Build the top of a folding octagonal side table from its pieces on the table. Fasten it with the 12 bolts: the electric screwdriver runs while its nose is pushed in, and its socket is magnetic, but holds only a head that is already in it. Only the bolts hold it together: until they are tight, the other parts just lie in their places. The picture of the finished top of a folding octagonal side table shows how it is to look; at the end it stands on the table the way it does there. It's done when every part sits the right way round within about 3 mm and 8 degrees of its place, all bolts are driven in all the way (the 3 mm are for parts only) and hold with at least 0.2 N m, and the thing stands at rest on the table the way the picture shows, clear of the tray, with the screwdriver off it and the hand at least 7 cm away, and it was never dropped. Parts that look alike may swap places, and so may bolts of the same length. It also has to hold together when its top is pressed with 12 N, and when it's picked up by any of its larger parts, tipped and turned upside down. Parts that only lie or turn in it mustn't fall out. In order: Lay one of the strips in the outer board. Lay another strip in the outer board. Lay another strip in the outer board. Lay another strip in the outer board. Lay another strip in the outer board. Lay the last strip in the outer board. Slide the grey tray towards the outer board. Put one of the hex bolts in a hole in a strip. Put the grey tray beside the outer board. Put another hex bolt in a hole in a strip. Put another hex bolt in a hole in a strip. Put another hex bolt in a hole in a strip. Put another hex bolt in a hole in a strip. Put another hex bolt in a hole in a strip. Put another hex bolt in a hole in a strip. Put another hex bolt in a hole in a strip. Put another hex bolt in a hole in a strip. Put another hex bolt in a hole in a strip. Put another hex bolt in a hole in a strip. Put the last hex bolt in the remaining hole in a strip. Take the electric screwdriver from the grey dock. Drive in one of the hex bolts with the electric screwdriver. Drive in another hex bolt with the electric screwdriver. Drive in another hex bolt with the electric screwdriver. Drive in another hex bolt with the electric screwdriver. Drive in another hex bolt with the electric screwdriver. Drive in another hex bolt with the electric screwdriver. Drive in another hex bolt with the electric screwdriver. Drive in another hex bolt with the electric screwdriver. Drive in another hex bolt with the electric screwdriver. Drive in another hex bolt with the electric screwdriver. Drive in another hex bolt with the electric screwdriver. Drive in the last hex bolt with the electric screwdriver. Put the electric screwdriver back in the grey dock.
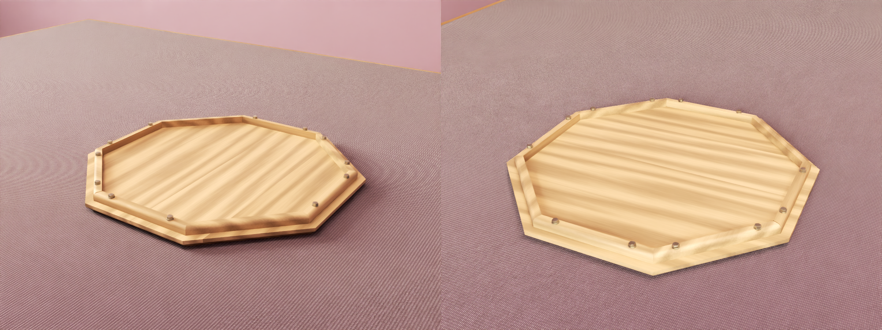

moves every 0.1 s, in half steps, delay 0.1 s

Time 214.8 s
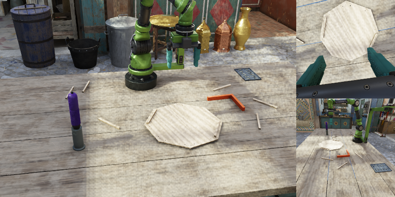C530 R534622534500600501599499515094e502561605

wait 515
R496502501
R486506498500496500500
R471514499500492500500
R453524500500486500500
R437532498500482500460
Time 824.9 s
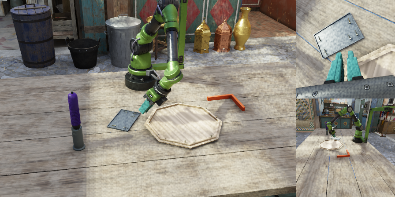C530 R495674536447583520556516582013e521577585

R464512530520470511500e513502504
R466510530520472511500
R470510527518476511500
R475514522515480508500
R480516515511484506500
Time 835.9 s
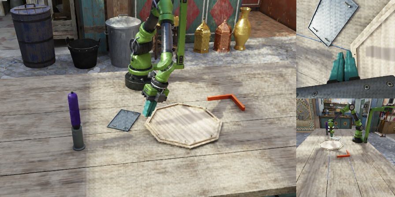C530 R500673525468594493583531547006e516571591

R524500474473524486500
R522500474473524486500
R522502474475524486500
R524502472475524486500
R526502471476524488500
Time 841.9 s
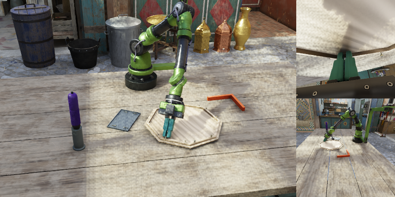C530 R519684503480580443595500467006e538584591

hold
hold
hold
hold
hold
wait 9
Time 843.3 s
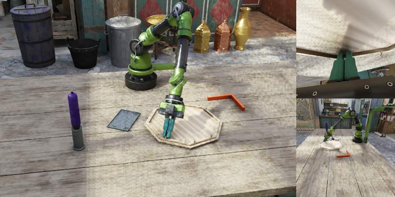C530 R519684503480580443595500467006e538584591

hold
hold
hold
hold
hold
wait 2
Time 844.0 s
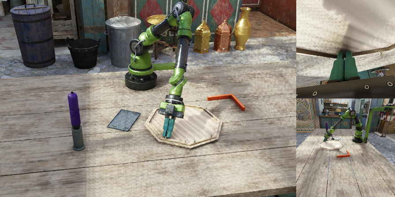C530 R519684503480580443595500467006e538584591

hold
hold
hold
hold
hold
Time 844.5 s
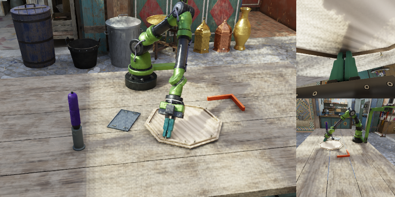C530 R519684503480580443595500467006e538584591

hold
hold
hold
hold
hold
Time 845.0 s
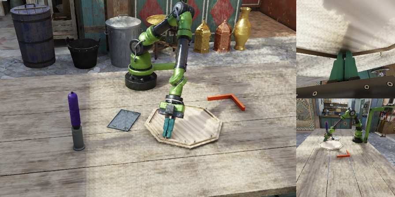C530 R519684503480580443595500467006e538584591

hold
hold
hold
hold
hold
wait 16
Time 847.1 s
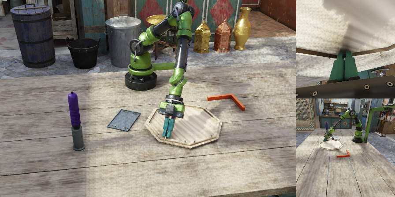C530 R519684503480580443595500467006e538584591

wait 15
R500500500500500500515
R500500500500500500505
hold
hold
hold
R500494500
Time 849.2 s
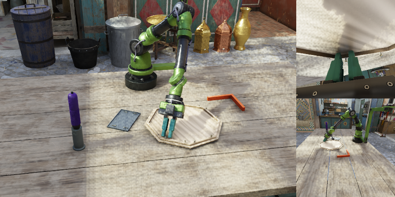C530 R519684503480580443595500467011e538584591

R500486500
R498474502499502496500
R494466503501506494500
R489470506506510489500
R483480509509514482500
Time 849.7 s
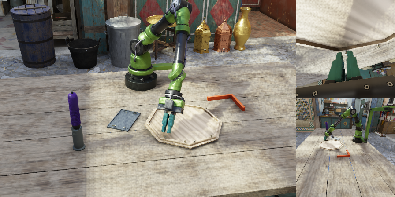C530 R519678504481581444593497465011e536580593

R480488513510518476500
R478494516512522474500
R476496516512522474500
R474496514512522472500
R472496515514522471500
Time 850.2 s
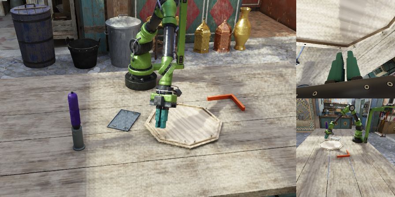C530 R513675507492589455583481447011e521573591

R472496517514522473500
R474496516514524473500
R474498514514524471500
R474500514512522472500
R474500514512522472500e466498493
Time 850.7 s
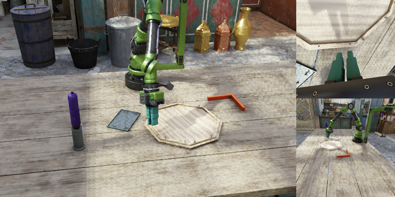C530 R505675511508594467562469428011e506569589

R474498514514522471500
R472498513514522473500
R472500515512522474500
R474502514512524472500
R474504514514522471500
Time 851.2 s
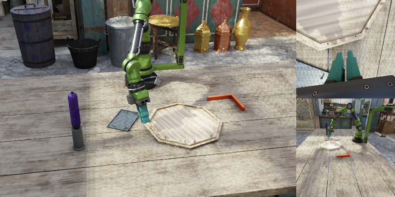C530 R498674515526593474537465414011e497569587

R472504513514522473500
R470502513514522473500
R470502513514522471500
R470506513512522472500
R472508513512524474500
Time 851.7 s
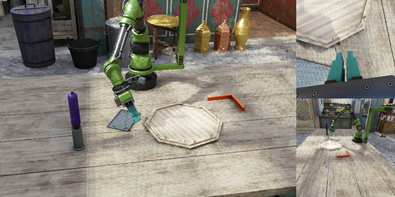C530 R490675519545586478509471405011e488571583

R472508515514522473500
R472510513514522471500
R471510511512522474500
R473508511510520476500
R477510510509516480500
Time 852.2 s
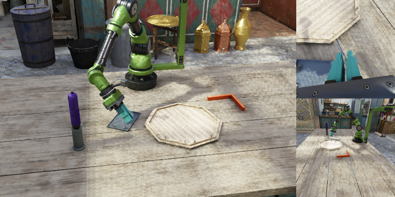C530 R483677522561575476482483403011e479576579

R483514507506512487500
R490516504505508491500
R496518503
R498516502
R500512500
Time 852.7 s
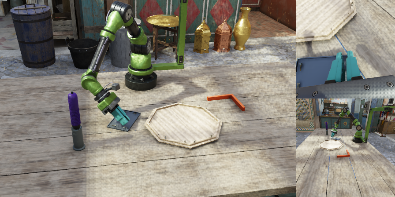C530 R479681524566570474473490404011e473580576

R502508500
hold
hold
hold
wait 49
R498504500
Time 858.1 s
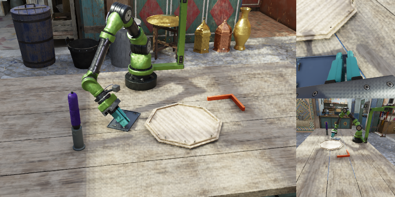C530 R479683524566570474473490404011e473581575

R498506500
R500508500500498500500
R500508500
R500508502
R500506500
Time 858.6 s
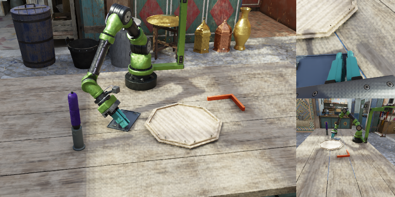C530 R479684524566570474474490404011e472582574

R500506500500498500500
R500504500
R500502500
hold
R500502500500500500489
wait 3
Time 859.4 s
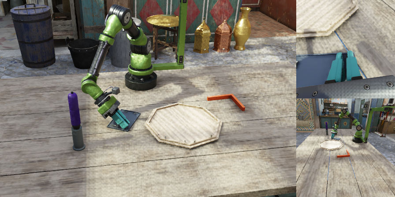C530 R479685524567570475475490404011e472583573

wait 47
R500500500
R500492500
R500480500
R500464500498498502500
R500458500497494505500
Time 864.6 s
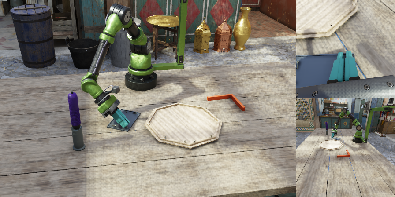C530 R479683524566570475475489404006e472581574

R500464500494488511500
R500474500490484516500
R500486500489480520500
R502496500486478523500
R502500500484476525500
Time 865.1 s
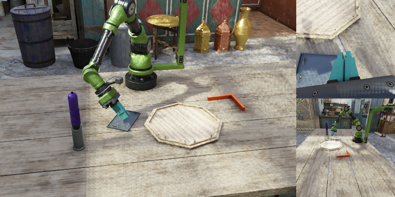C530 R479675524561576477488481403006e477575580

R502500500486474525500
R500498500486476525500
R500498500486476525500
R502500502486476525500
R502500502484476525500
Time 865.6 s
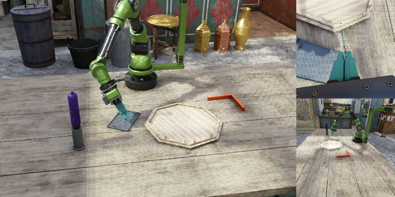C530 R480675524547586478516467407006e482571584

R502500502484476525500
R502500502486474525500
R500500502486474525500
R500500500486476525500
R502500502486476525500
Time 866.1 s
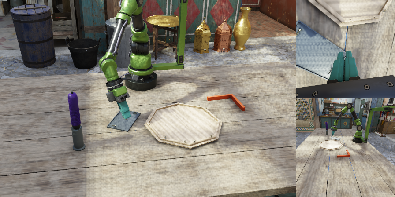C530 R480675524531592475546462420006e486568589

R502500502484476525500
R502500502484476525500
R500500502486476525500
R502500502486476525500
R502502500486476525500
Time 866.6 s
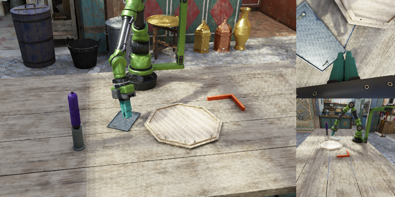C530 R480675525516593467571466438006e488565594

R500502500486474525500
R500500502484474525500
R500500502484476525500
R500502500486476525500
R500502500486476523500
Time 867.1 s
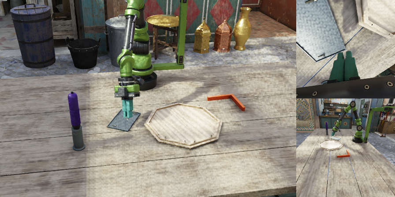C530 R481676525503590456590478462006e488563598

R500502502486476523500
R498500502486478523500
R500500502487480518500
R502498500490486514500
R504498499494490511500
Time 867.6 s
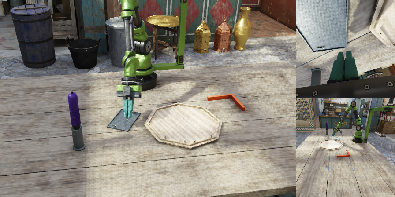C530 R480676525496583444598494484006e478563600

R504500499497492507500
R502500502497496505500
hold
R500500500500500500500
hold
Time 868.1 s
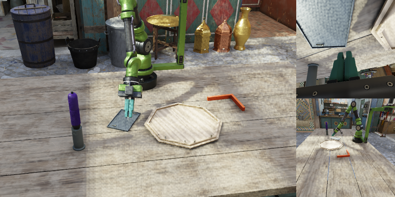C530 R481676526494580441599500489006e478563600

hold
hold
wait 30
Re516498497
Re528496497
Re530496497
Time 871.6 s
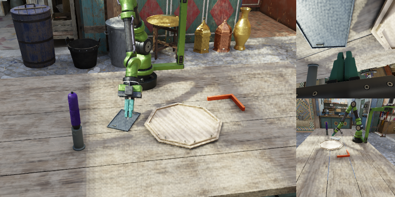C530 R481676526494580441599500489006e479563600

Re528498497
Re528498497
Re528498497
Re526500498
Re524500498
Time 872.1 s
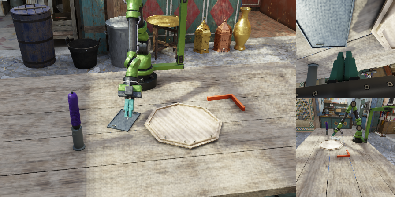C530 R481676526494580441599500489006e487563599

Re526500496
Re526500496
Re526502496
Re528502495
Re530504495
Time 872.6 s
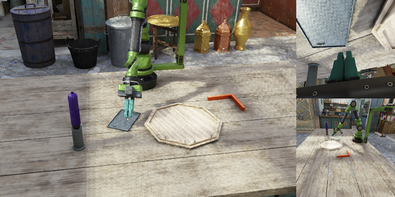C530 R481676525493580441599500489006e493563598

Re530504495
Re532504497
Re536506494
Re539508493
Re544510495
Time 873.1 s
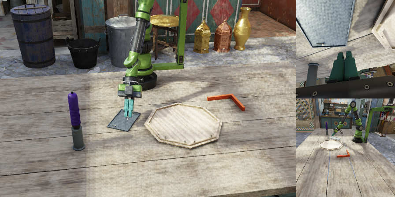C530 R481676525493580441599500489006e502564597

R498494500
R498486500e502494514
R500472502500496500500
R505460503500490500500
R507458507500484500500
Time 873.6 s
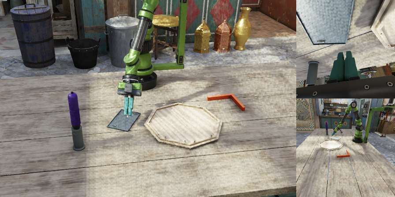C530 R480672526494580440600501491006e505563600

R510464511500476500500
R514470514500468502500
R517474515500464502500
R515478516500462500500
R513480516502460500500
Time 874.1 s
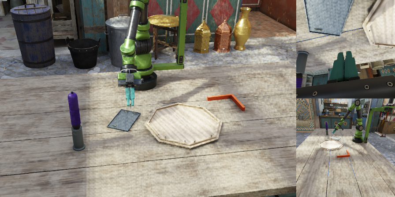C530 R484663528508580440599501515006e494558612

R515480516502460502500
R517480515500462502500
R517480515500462500500
R517482515500462500500
R519484515500462500500
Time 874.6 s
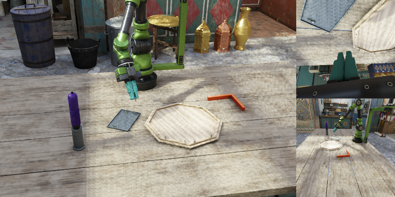C530 R488657533528580448587502549006e491558616

R518484513500462500500
R516486513500462500500
R516488513500462500500
R517490515500462500500
R519490515500462500500
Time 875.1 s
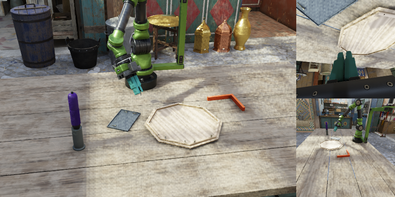C530 R493653536544581461564502577006e491558615

R518490513500462500500
R518492511500462500500
R518494511500462498500
R518494511500462498500
R518496513498462500500
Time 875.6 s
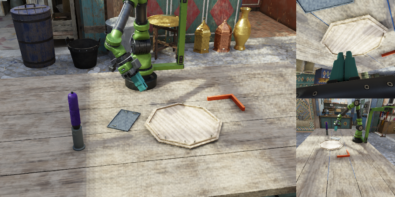C530 R498651540555581479533503594006e493559610

R520496513498462500500
R520498513500462500500
R518500513500462500500
R518502513500462500500
R518504513500462500500
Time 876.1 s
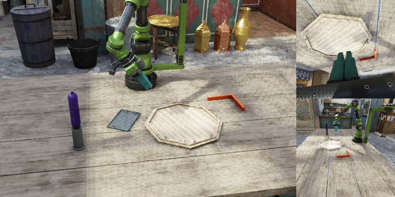C530 R503650544559581499497504600006e494561604

R520506513500462498500
R520508513500462498500
R522508513500462500500
R523510514500462500500
R521510515498462500500
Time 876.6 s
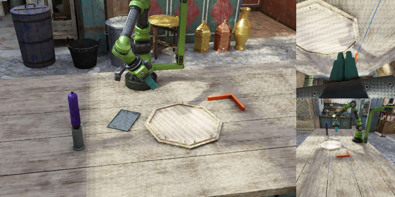C530 R509652547556581520462504592006e497563598

R520510513498462500500
R520510513500462498500e521512482
R520514513500462500500
R520516513500462500500
R521518515500462500500
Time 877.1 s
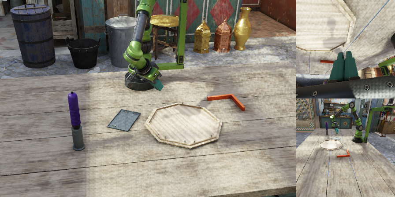C530 R514655551545581538431505572006e502566593

R521518515500462498500
R521518515500462498500
R521520517500462500500
R523522516498462500500
R523522514498462500500
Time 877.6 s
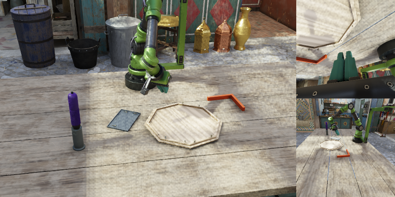C530 R520660555529581552410505543006e507569589

R523524514500462500500
R521526515500464498500e533514492
R523528516500462498500
R523528516500462500500
R521528517500462500500
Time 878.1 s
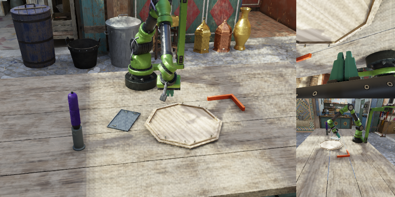C530 R526667560510581558401506508006e515572587

R521528515500464498500
R519528515500466498500
R516528513500472500500
R512526512500478500500
R509524507500486500500
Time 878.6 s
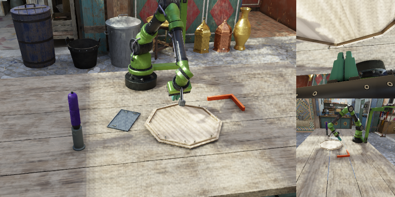C530 R532675564491581558403506476006e522576587

R507524505500492500500
R504520501498496498500
R502516500
R500512498500500500500
R500508498
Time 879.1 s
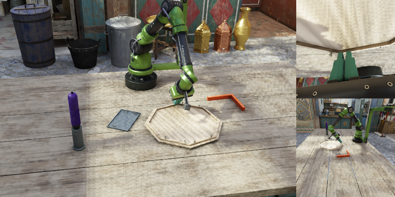C530 R533680565487581557405507468006e525579585

hold
R500502500
hold
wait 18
R498498502
R497498505502500502500
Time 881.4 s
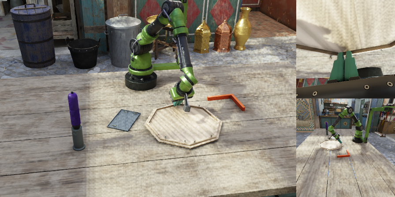C530 R533682565486581557405506468006e526580585

hold
R498500502502500502500
R498500502
hold
hold
hold
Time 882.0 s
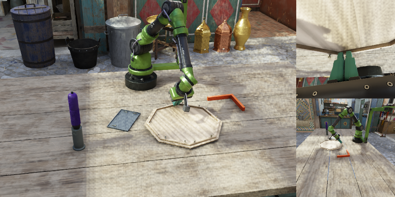C530 R533681566485580558405506468006e526580585

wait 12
R500502500
R500504500
R502506500
hold
hold
hold
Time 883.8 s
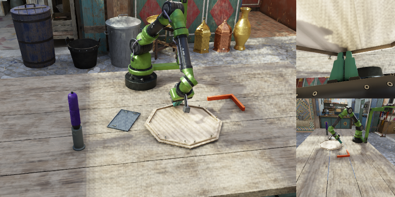C530 R533682565485580558405506468006e526580584

hold
R500502500
hold
R500502500
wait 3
R500502500
hold
R500504500
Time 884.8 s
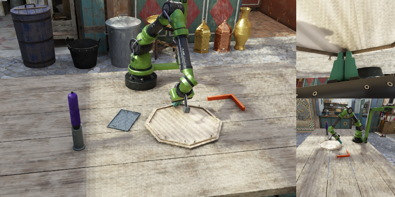C530 R533683565485580558405506468006e526581584

hold
R500504500
hold
hold
hold
